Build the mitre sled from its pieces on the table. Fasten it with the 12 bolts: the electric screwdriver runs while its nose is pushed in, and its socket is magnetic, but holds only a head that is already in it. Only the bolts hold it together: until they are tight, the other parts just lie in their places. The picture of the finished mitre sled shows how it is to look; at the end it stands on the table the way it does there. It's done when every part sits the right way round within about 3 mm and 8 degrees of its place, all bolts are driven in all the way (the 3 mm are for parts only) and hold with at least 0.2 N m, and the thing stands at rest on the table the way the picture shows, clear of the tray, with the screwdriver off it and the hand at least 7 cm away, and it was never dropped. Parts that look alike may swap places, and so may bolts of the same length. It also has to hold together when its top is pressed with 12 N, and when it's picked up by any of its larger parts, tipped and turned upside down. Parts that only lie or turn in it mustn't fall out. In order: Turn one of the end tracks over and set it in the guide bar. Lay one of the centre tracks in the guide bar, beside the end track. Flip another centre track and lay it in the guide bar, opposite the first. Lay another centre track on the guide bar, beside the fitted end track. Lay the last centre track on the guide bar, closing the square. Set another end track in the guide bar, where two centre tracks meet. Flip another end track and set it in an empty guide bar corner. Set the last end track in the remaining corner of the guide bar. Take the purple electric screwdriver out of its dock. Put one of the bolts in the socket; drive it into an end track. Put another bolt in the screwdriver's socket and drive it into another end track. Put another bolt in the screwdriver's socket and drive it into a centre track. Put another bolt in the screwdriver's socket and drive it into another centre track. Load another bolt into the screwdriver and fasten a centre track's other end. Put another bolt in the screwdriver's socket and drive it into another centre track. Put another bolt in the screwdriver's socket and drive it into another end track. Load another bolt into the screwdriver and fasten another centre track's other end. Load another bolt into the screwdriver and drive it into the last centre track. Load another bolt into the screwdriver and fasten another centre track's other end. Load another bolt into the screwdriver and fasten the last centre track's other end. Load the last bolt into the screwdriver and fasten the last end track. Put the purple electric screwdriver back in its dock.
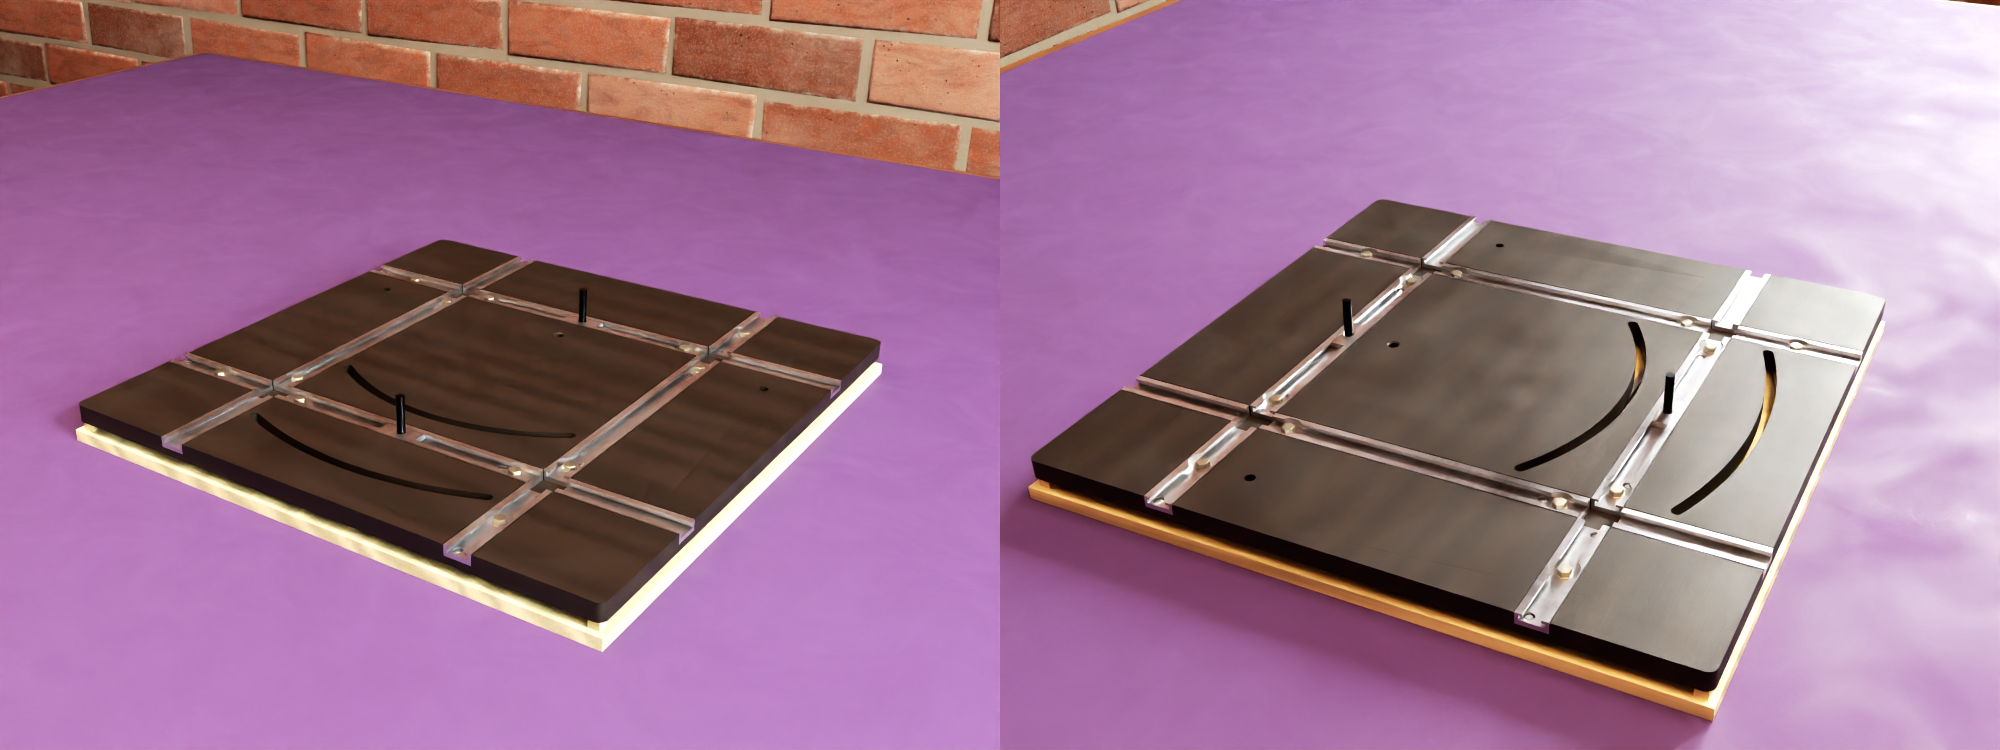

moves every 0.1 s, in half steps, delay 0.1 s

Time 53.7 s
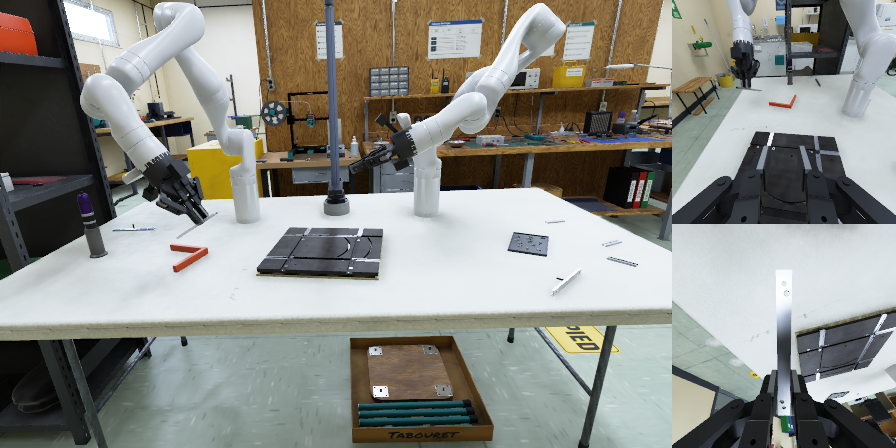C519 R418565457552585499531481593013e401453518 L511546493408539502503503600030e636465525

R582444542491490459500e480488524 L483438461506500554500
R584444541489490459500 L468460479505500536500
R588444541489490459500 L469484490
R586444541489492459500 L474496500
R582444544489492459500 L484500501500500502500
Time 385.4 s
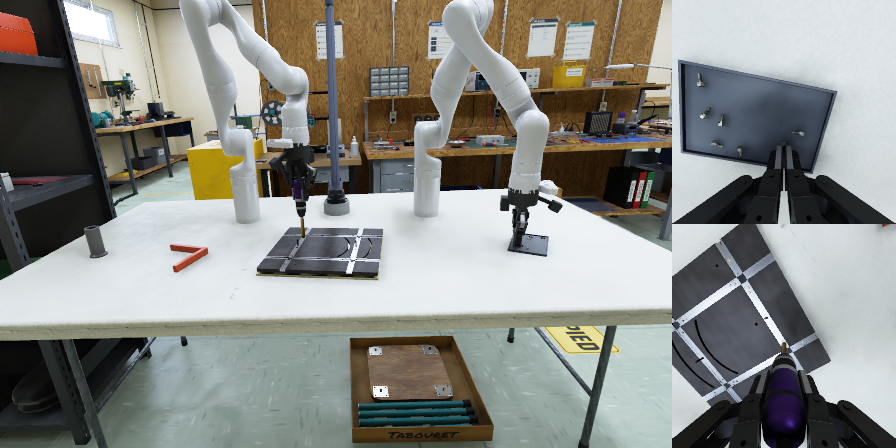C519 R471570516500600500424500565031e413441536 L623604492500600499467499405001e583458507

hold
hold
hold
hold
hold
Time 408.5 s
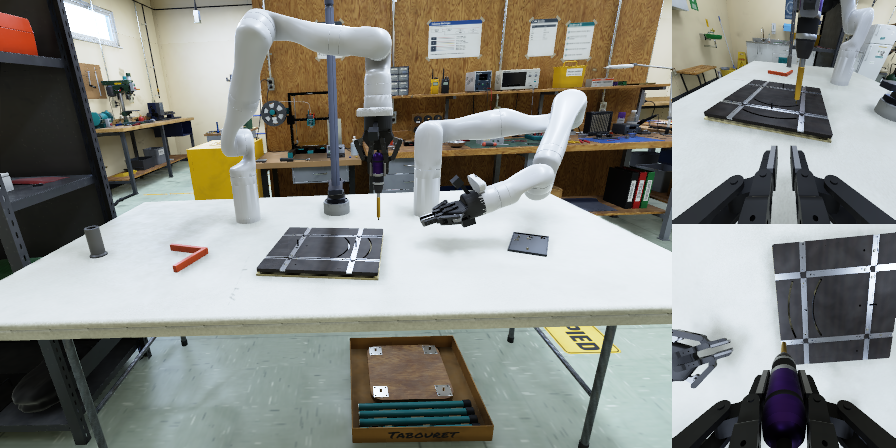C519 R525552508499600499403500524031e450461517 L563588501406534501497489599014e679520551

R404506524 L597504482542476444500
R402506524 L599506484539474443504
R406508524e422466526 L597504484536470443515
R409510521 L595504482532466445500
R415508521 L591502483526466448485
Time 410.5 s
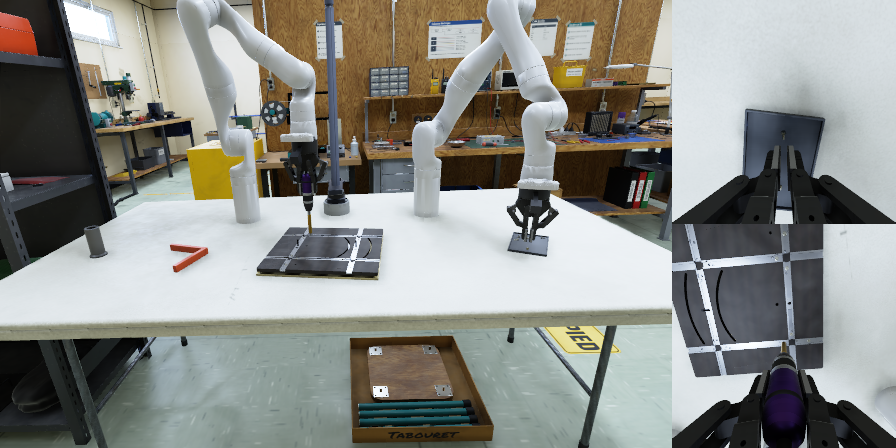C519 R476567520499600500403499524031e412443531 L629599490500600500408500539007e618452529

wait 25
L500502500
R500500500 L500510498
R500500502 L498518496
R500500502 L498520496
R500500502 L500516498
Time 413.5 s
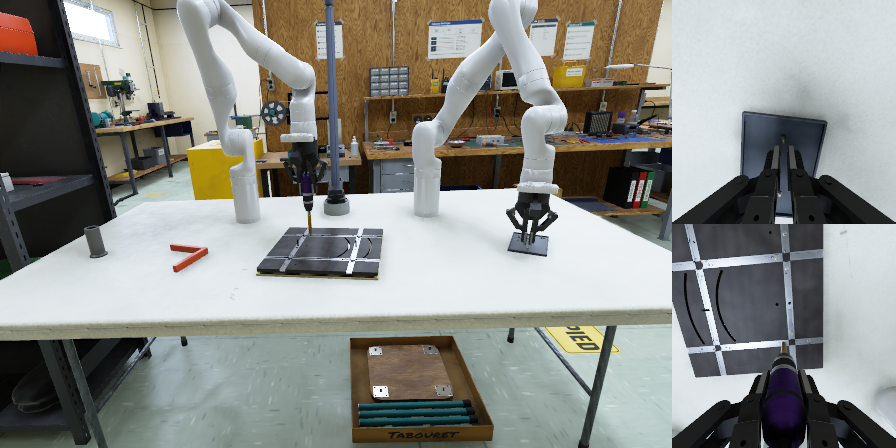C519 R476567520499600500403499524031e412443531 L629601490500600500408500539007e619453528

R500502500 L502510500
R500504500 L500506500
R500506500 L500504500
R500506500 L500504500
hold
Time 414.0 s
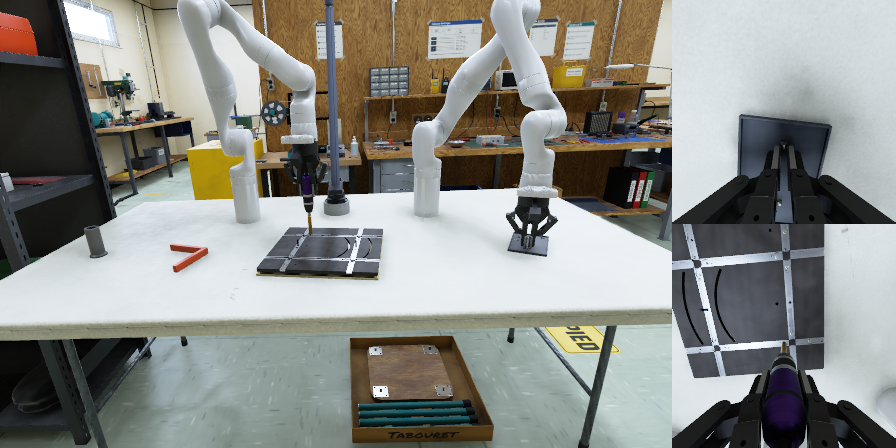C519 R477568520499600500403499524031e412444531 L629604490500600500408500539007e620454526

hold
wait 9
L500502500500500500495
hold
R498498498
R500500498
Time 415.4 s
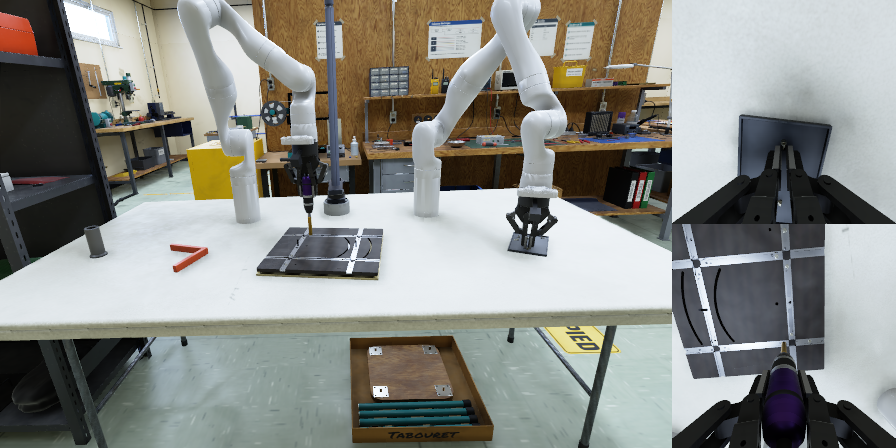C519 R477569520499600500403499524031e413444530 L629604490500600500408500539002e620454525

hold
hold
R500502502
hold
R498502504
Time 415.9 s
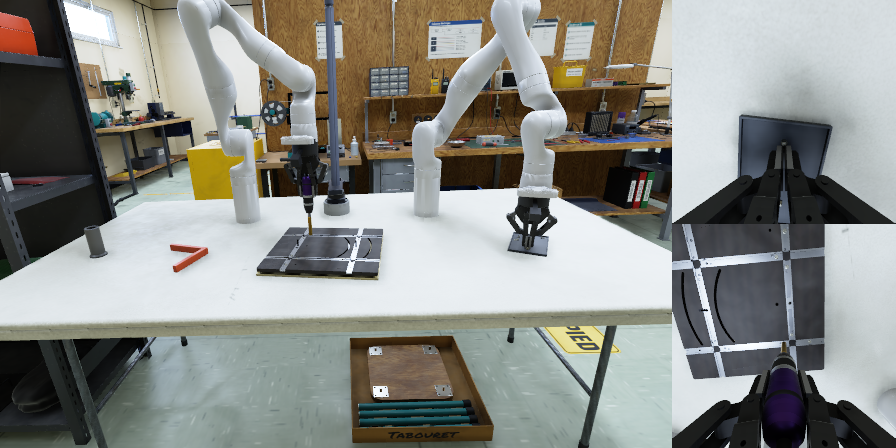C519 R477569520499600500403499524031e413444530 L629604490500600500408500539001e620454525

R498504502
R498508502
R498508500
R498510500
hold
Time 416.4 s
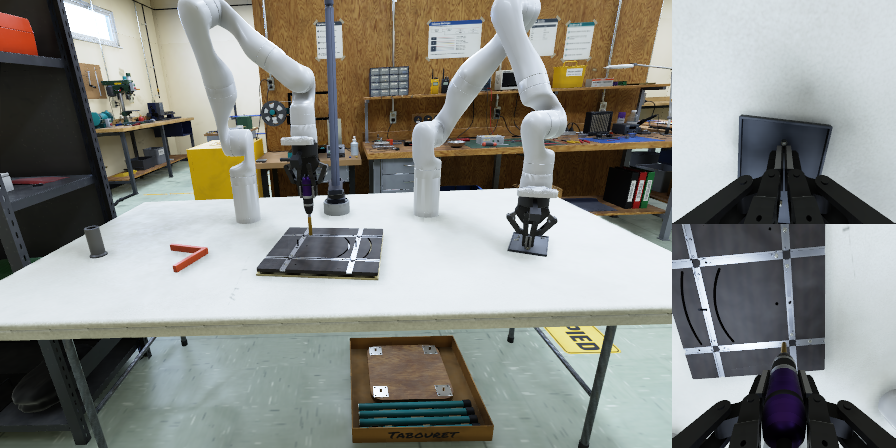C519 R476569520499600499403500524031e413444530 L629604490500600500408500539001e620454525

hold
hold
hold
R498508502
hold
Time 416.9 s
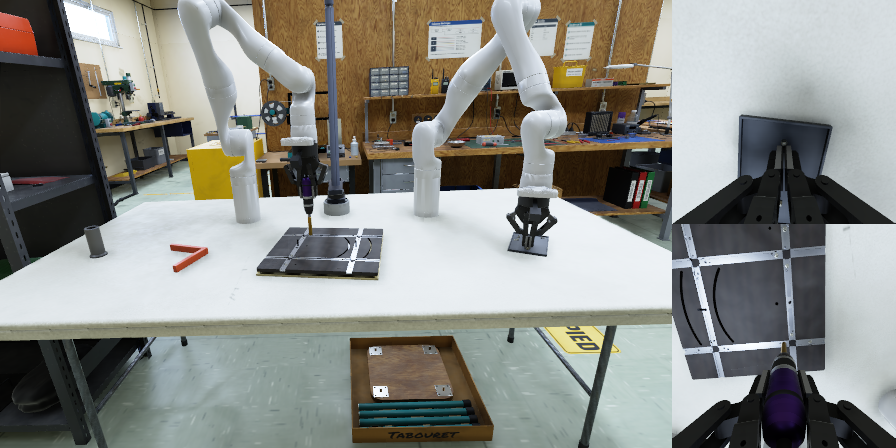C519 R476570520499600500403500524031e413444530 L629604490500600500408500539001e620454525

hold
R498506500
hold
hold
hold
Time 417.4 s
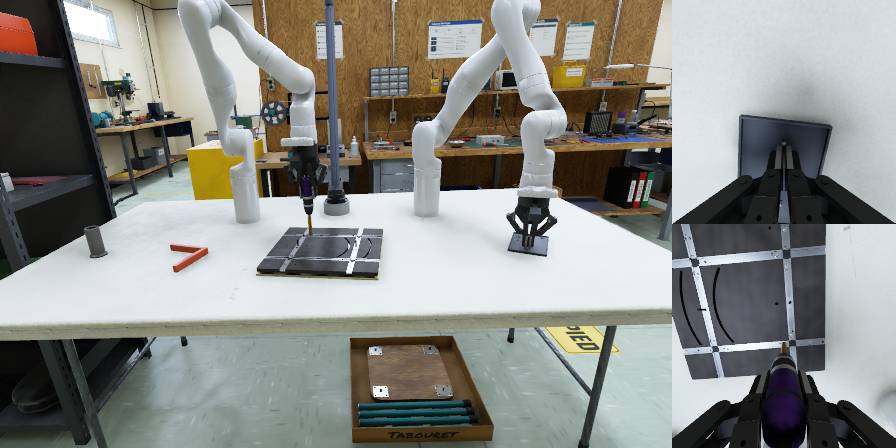C519 R476570520500600499403500524031e413444530 L629604490500600500408500539001e620454525

hold
hold
R498508500
hold
hold
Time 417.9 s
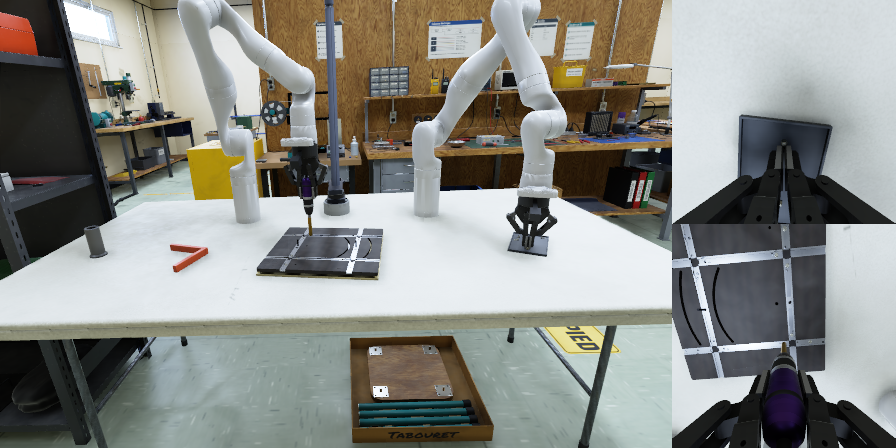C519 R476570520499600500403500524031e413444530 L629604490500600500408500539001e620454525

hold
hold
hold
hold
hold
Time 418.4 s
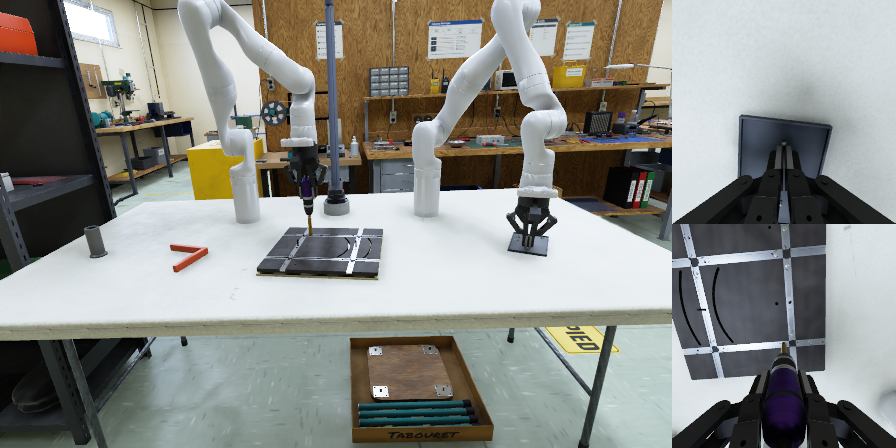C519 R476570520500600500403500524031e413444530 L629604490500600500408500539001e620454525

hold
hold
hold
hold
hold
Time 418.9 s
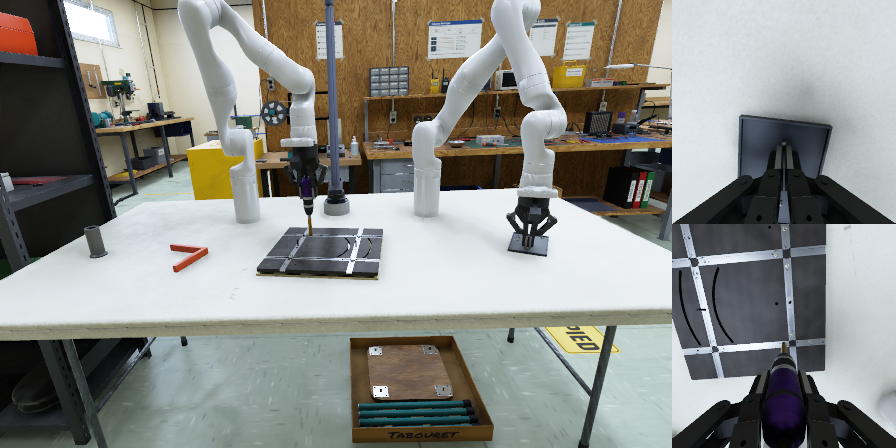C519 R476570520500600500403500524031e413444530 L629604490500600500408500539001e620454525

hold
hold
hold
hold
hold
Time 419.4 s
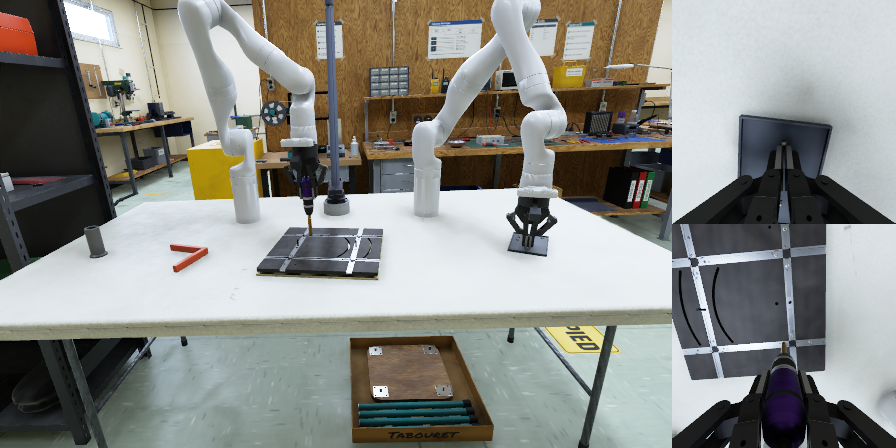C519 R476570520500600500403500524031e413444530 L629604490500600500408500539001e620454525

hold
hold
hold
hold
hold
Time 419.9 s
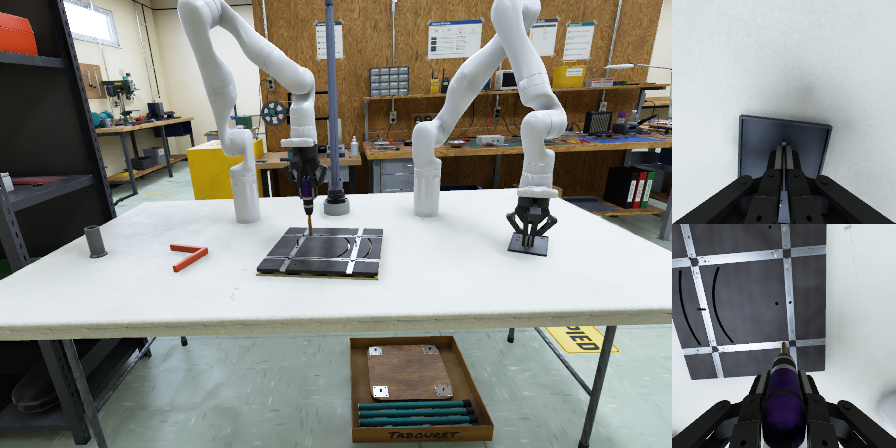C519 R476570520500600500403500524031e413444530 L629604490500600500408500539001e620454525

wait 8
R500502500 L498492500
R500500500 L496478500
R500496500 L490456499
R500492500 L480440502500502502500
R502482500 L458442505499510512500
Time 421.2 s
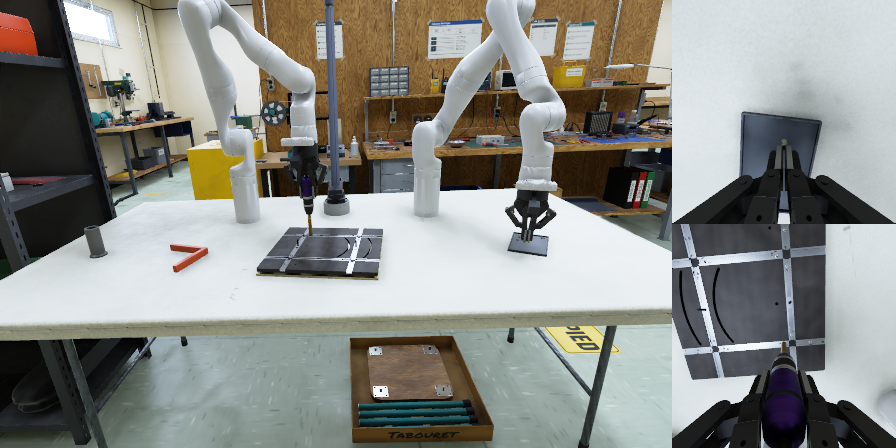C519 R476570520499600500403500524031e413444530 L627598490500600500408500539001e617452529

R502470498 L437458513500522526500
R504462498 L425474516499530536500
R510452497 L423484512495532541500
R520440496 L421494512493534543500
R535434489 L417498515490534545500
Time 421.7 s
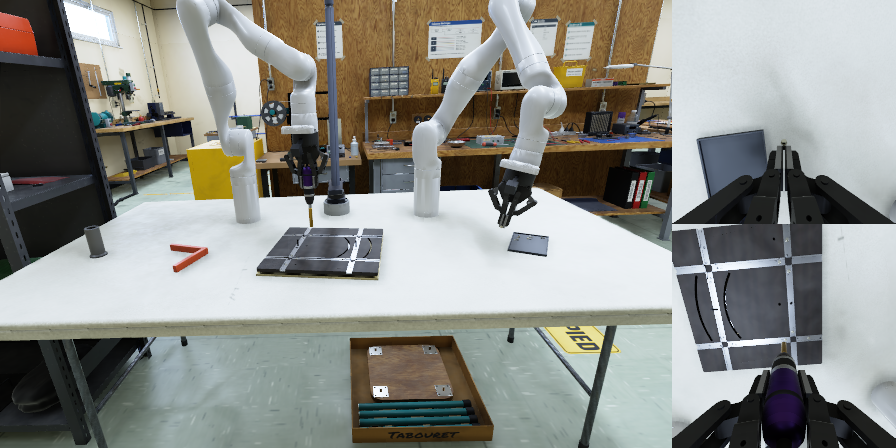C519 R478560520499600500403500524031e411442534 L610589493475597500422479559001e623449540

R553436486 L415500515486536547500
R575450482 L409500515482536552500
R591470479 L405500516478536554500
R600486476 L403500518474534554500
R602496474 L401496520470532555500
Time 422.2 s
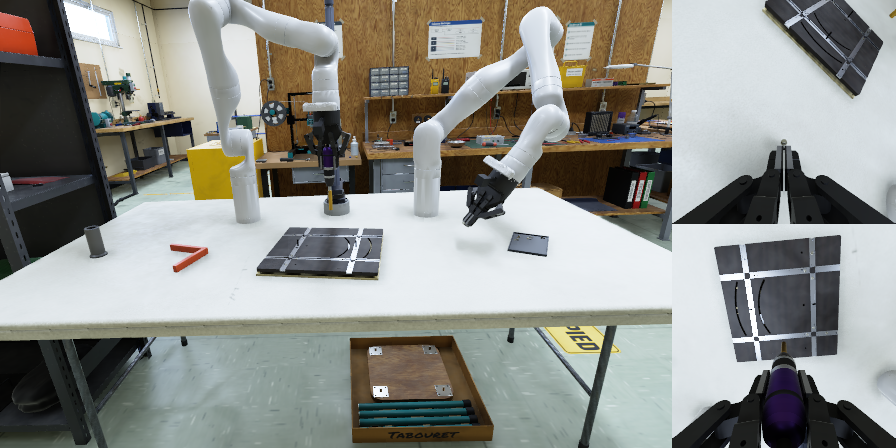C519 R496547515499600500403499524031e419444530 L586588497437578502459465584001e648464545

R604500473 L403496518466528553500
R604500473 L405496516464524553500
R604500475 L405498516464522553500
R604500475 L407502518462518553500
R597502478 L413508515468512545500
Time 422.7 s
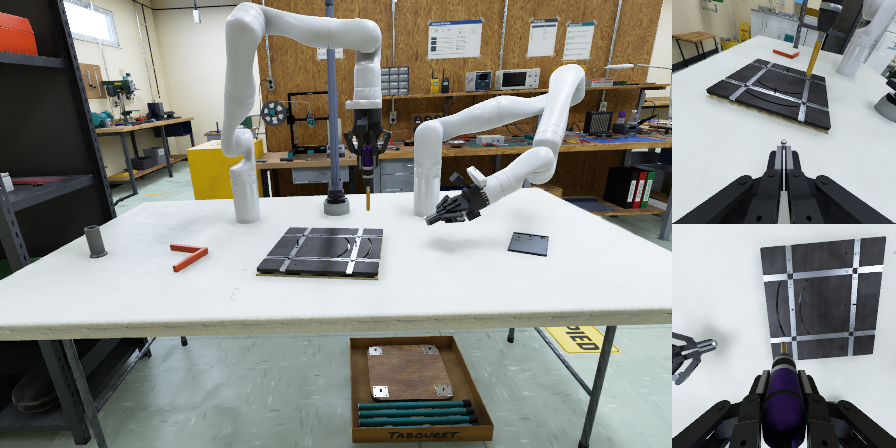C519 R524547508499600500403499524031e444456519 L561588501409541502495484599001e674502547

R583504479 L423518510476506530500
R561506485 L438516507485504517500
R539506489 L454510504
R520506494 L474504500
R510506495 L488500501
